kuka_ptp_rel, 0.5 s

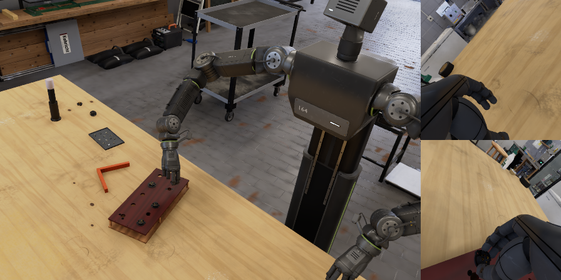R joints 15 70 -44 93 105 -38 -61, 424 -345 854, 1 3 -100, 58 81 3, 16, tips 12 23 104, 20 52 105, 5 51 106, -8 34 51, -18 34 46. L joints 18 78 -53 124 30 -40 50, 404 292 902, 0 0 -100, -97 26 0, 42, tips 12 -12 104, 20 -67 106, 5 -67 105, -8 -34 55, -17 -33 50. Torso joints 817. Base. Camera 1167 432 1787, -63 -53 -57, -68 73 8

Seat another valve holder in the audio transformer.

R: PTP_REL {A1 1.66, A2 -3.38, A3 0.97, A4 -6.81, A5 2.48, A6 -6.33, A7 -8.82}
R: GRIP(1.5)
L: PTP_REL {A1 -0.02, A2 0.03, A3 0.00, A4 0.04, A5 -0.05, A6 0.00, A7 0.05}
